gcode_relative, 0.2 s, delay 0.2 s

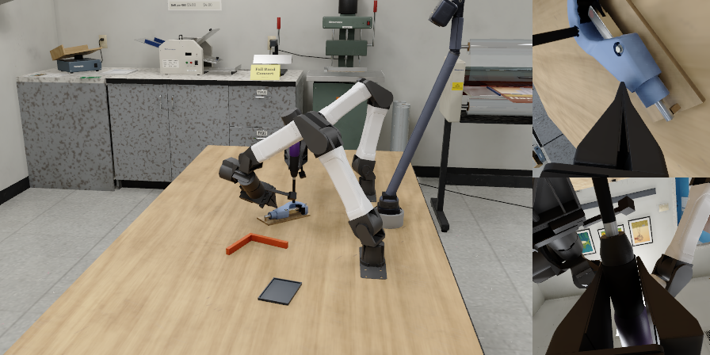R 313 -50 165, 1 99 -17, -100 1 0, 29. L 367 26 50, -17 -72 -67, 37 58 -72, 0. Camera 153 1757 693, 13 -95 -30, -99 -14 0

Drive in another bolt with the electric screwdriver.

T1 G91 G1 X-0.1 Y0.0 Z-0.5 A0.0 B0.0 C0.0 S19.4
